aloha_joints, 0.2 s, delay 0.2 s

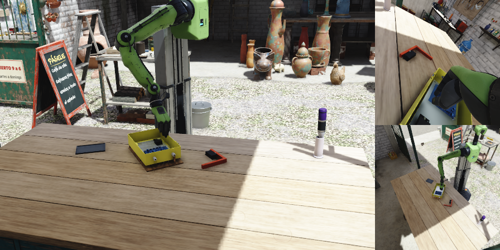R joints -51 64 93 -21 83, 239 -524 863, -5 -1 -100, 90 -44 -4, 0, tips 15 37 124, 16 57 126, 6 43 74, -10 40 66. Torso joints 863. Base. Camera 1360 -1861 1590, -55 75 -37, 81 58 -3
[-0.882, 1.113, 1.619, -0.360, 1.453, 0.00, 0.015, 0.037, 0.124, 0.016, 0.057, 0.126, 0.006, 0.043, 0.074, -0.010, 0.040, 0.066, 0.863, 0.000, 0.000, 0.000]

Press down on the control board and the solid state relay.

[-0.887, 1.074, 1.599, -0.346, 1.477, 0.00, 0.016, 0.037, 0.125, 0.016, 0.057, 0.126, 0.006, 0.043, 0.074, -0.010, 0.040, 0.066, 0.863, 0.000, 0.000, 0.000]
